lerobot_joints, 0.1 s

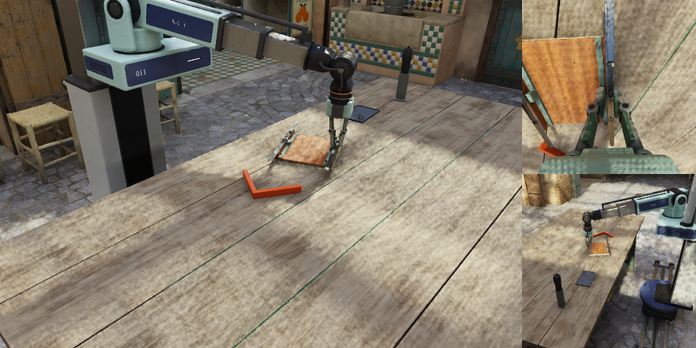R joints -24 79 105 105 1 -79 90, 648 269 52, -1 1 -100, 91 41 0, 13. Torso joints 680. Base. Camera 1292 -750 610, -60 63 -50, 73 68 0
{"j1.pos": -24.0, "j2.pos": 78.8, "j3.pos": 105.3, "j4.pos": 105.3, "j5.pos": 0.7, "j6.pos": -78.9, "j7.pos": 89.6, "grip.pos": 13, "t1.pos": 680.0, "forward.pos": 0.0, "left.pos": 0.0, "turn_left.pos": 0.0}

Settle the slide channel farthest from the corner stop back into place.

{"j1.pos": -24.0, "j2.pos": 78.8, "j3.pos": 105.3, "j4.pos": 105.3, "j5.pos": 0.7, "j6.pos": -78.9, "j7.pos": 89.6, "grip.pos": 13, "t1.pos": 680.0, "forward.pos": 0.0, "left.pos": -0.1, "turn_left.pos": 0.0}
